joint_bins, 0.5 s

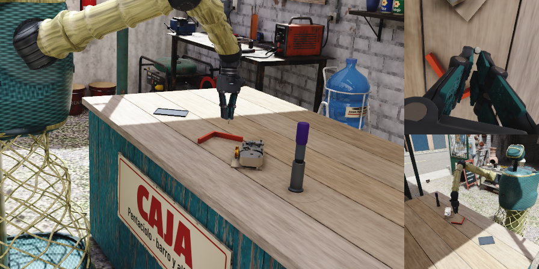R joints 121 36 44 104 -73 -67 -35, 739 -228 123, -3 -13 -99, -100 3 2, 8. Torso joints 588. Base. Camera -15 -1999 643, 33 89 -30, 94 -33 6

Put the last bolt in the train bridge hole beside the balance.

134 133 110 135 87 123 82 1 129 128 128 128
